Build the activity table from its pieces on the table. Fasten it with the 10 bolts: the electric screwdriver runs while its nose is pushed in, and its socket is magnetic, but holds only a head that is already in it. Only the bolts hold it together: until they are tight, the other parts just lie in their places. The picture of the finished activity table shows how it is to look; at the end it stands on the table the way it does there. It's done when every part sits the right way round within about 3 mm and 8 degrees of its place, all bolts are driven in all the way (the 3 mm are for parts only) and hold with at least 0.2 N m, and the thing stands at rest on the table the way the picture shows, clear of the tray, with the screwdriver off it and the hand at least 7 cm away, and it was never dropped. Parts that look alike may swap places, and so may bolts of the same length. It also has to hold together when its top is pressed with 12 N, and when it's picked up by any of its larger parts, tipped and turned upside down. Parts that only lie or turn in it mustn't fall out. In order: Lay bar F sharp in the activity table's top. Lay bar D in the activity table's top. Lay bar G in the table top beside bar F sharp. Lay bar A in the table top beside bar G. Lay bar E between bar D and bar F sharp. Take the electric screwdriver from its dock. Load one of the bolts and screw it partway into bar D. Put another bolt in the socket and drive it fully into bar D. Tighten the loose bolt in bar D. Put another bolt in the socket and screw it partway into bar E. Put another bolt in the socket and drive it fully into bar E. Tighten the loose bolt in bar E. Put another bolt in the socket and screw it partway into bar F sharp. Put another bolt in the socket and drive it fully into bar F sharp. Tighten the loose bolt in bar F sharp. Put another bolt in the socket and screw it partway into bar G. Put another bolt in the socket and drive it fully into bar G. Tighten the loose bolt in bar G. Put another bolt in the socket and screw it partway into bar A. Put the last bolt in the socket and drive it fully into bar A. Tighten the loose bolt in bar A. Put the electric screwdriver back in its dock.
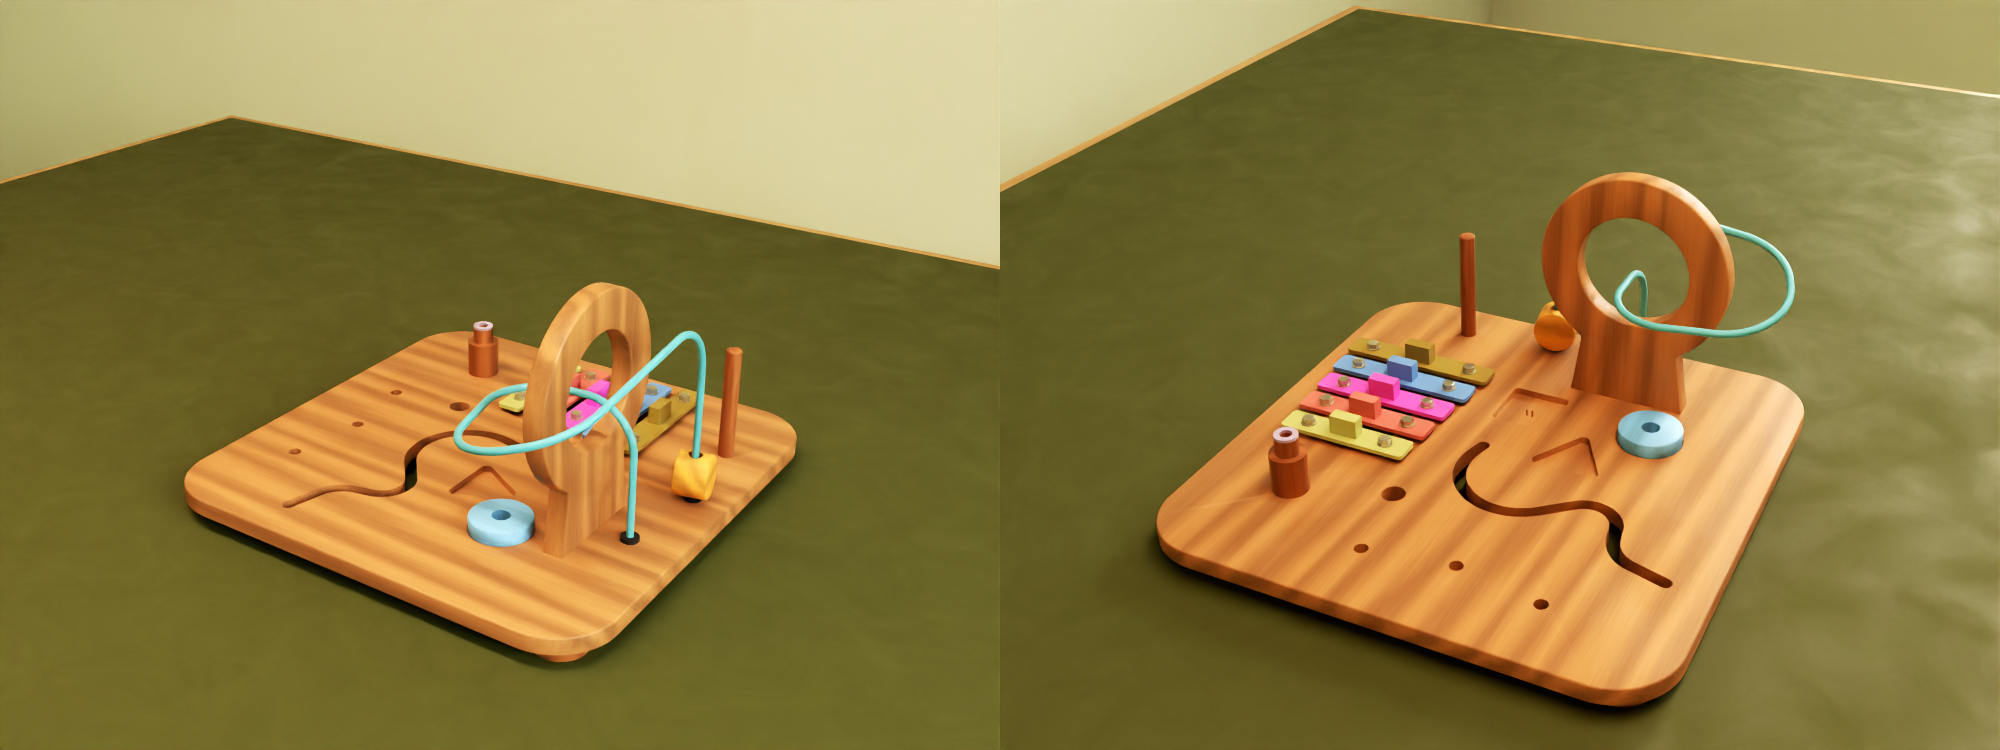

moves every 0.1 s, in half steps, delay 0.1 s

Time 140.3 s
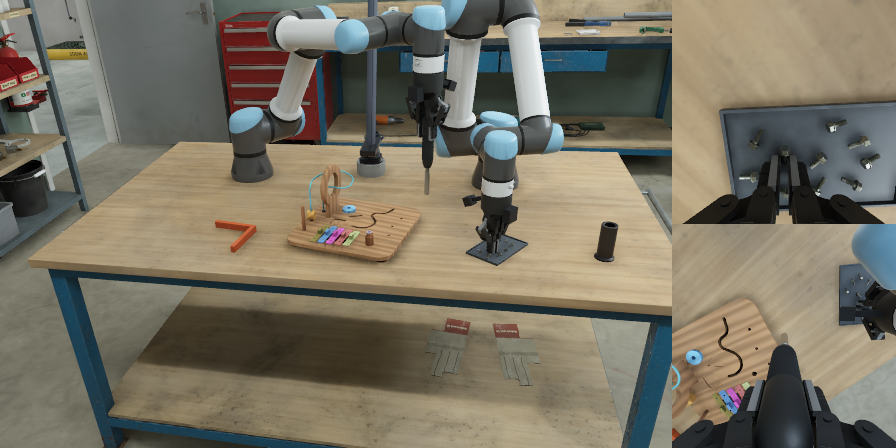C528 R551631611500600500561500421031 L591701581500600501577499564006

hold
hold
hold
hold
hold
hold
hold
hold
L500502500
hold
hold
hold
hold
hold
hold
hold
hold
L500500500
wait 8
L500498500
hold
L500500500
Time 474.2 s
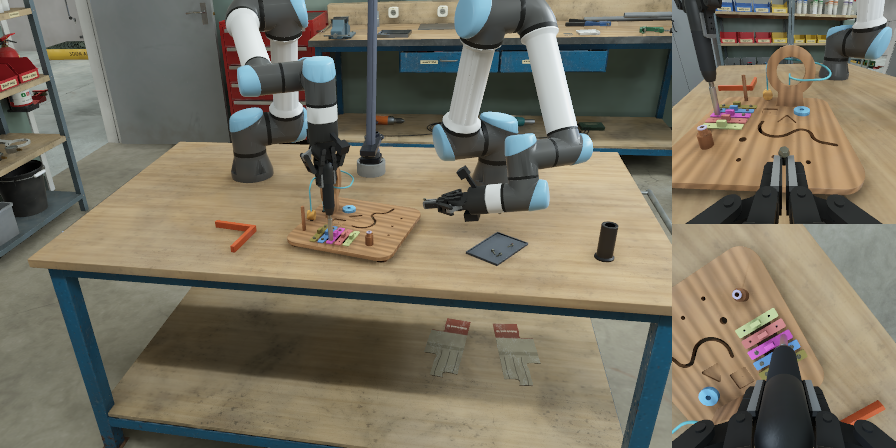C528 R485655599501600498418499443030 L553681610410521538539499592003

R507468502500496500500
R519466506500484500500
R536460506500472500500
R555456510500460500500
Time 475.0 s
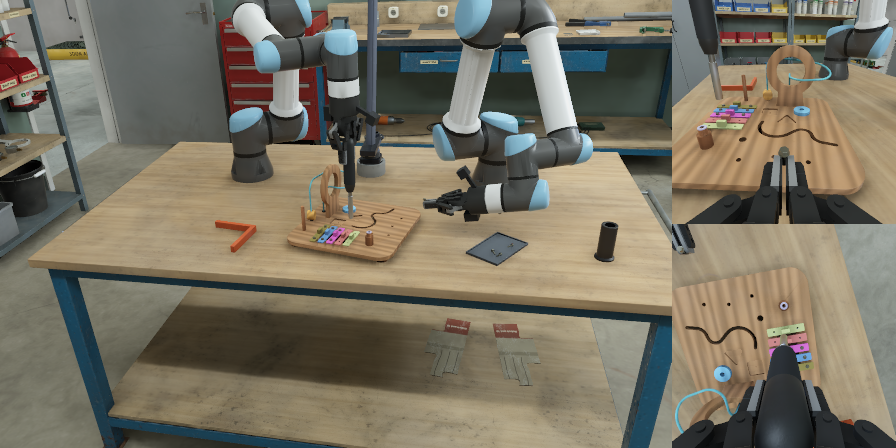C528 R501640602501600498447499415030 L553681610410521539539499592003

R587458517502436499500
R585464516502438499500
R586468516501438497500
R586472516499436498500
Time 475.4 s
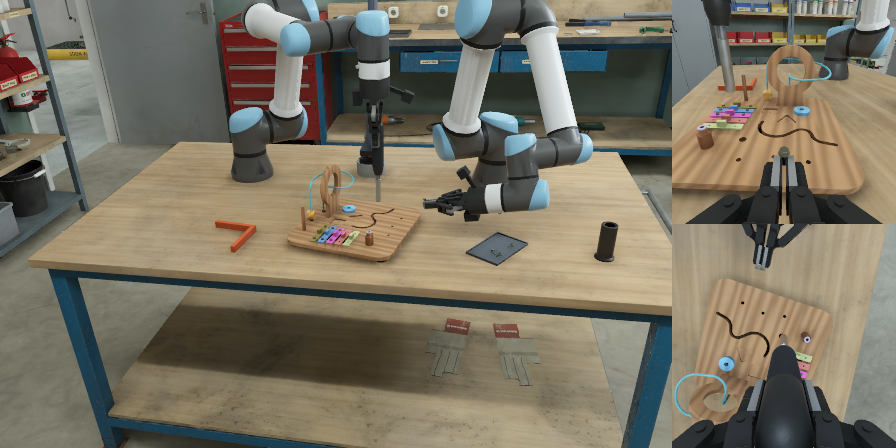C528 R522630606501600499499499400030 L553681610410521539539499592003

R584480514500438500500
R579488512501444497500
R570496511501450497500
R557504509499460498500
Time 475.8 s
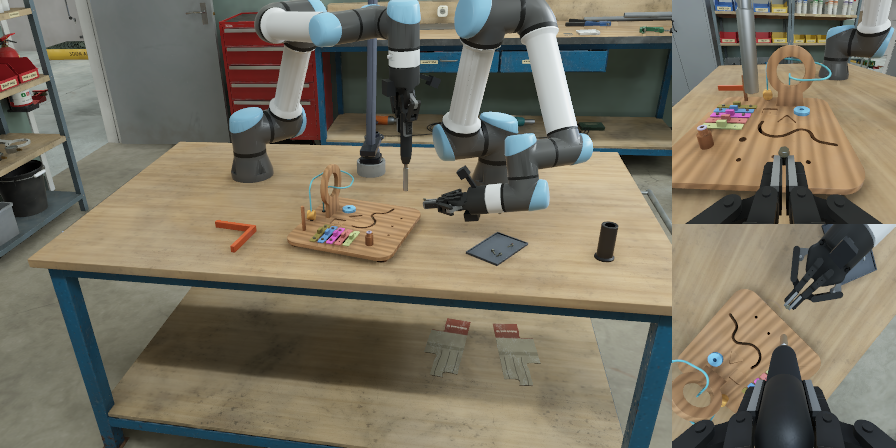C528 R538627609501600500538500408030 L553681610410521539539499592003

R543512508500470500500
R529516504502482499500
R516516503499490498500
R509514501499494498500
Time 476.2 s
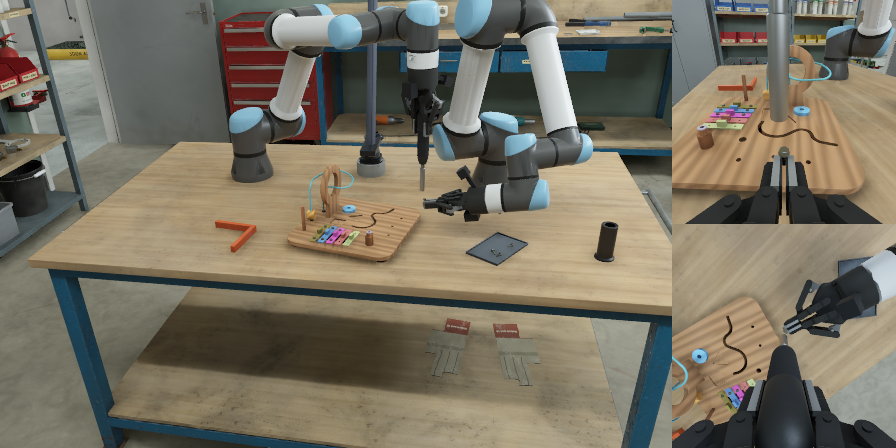C528 R548629610501600501559500419030 L553681610410521538539499592003

R504510501
hold
hold
hold
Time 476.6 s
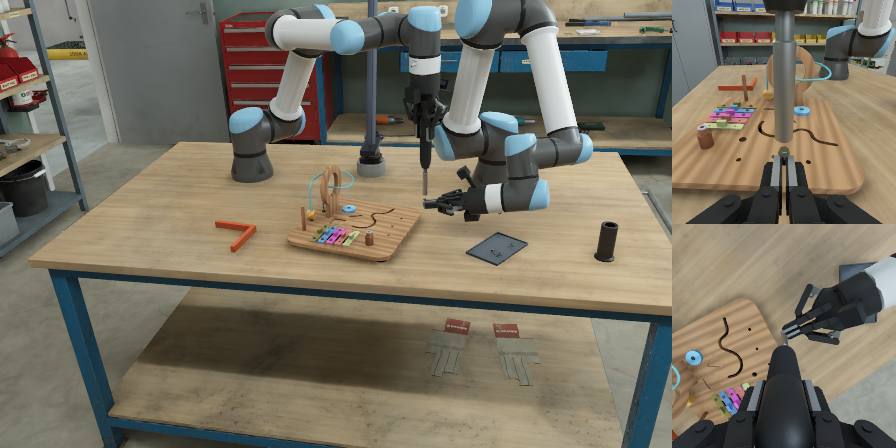C528 R549632610502600501561499421030 L553681610410521538539499592003

hold
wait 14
R498504501
R498510501
R498512501
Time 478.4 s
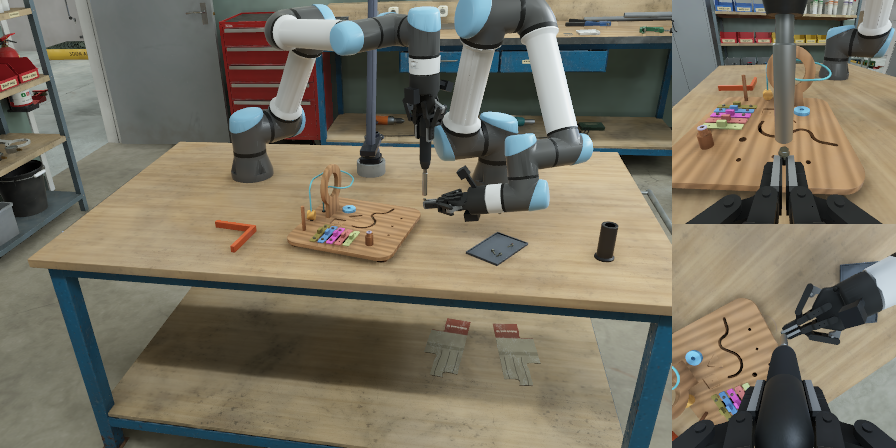C528 R549632611502600501561499421030 L553681610410521538539499592003

R500510500
R500506500
hold
R500502500
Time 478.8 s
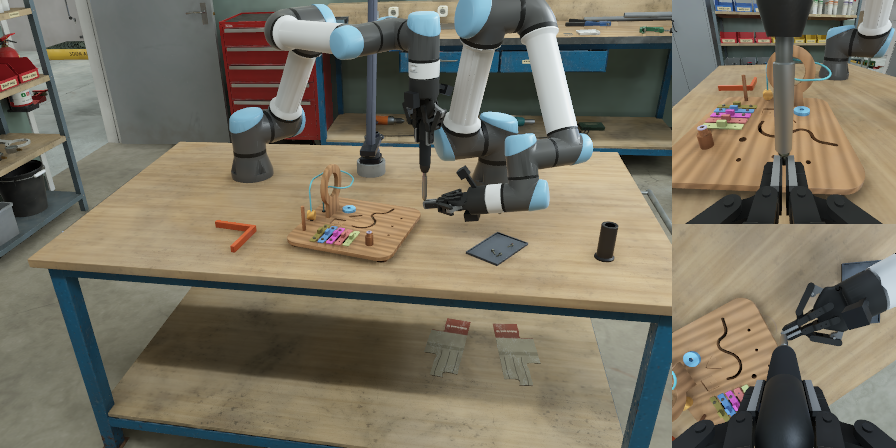C528 R549635611502600501561499421030 L553681610410521538539499592003

hold
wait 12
R500500500500506500500
R500500500500522500500
R500500500500534500500
